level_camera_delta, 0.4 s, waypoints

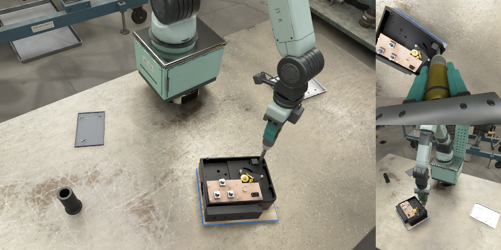R 280 606 449, 5 100 -5, 65 1 76, 33. Camera 829, 6 80 60, 100 -8 0

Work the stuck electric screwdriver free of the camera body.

R501497489500501503490
